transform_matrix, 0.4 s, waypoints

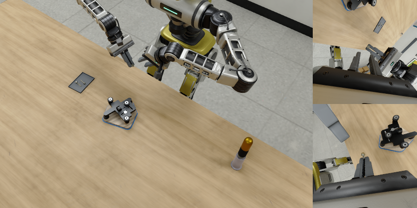R 355 -39 168, 1 57 -82, 96 -24 -16, 4. L 346 32 217, 1 -70 -71, 34 -67 66, 27. Base. Camera 1108 647 1228, -49 -34 -80, -60 80 2
right matrix: 0.286 0.958 0.011 0.355 0.782 -0.240 0.575 -0.039 0.553 -0.156 -0.818 0.168; gripper: 0.004
left matrix: 0.941 0.340 0.008 0.346 0.247 -0.666 -0.704 0.032 -0.233 0.664 -0.710 0.217; gripper: 0.027
base: 0.000 0.000 0.000

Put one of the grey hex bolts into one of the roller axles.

right matrix: -0.001 1.000 0.004 0.346 0.783 -0.002 0.622 -0.020 0.622 0.004 -0.783 0.179; gripper: 0.000
left matrix: 0.940 0.340 0.008 0.346 0.247 -0.666 -0.704 0.033 -0.234 0.664 -0.710 0.216
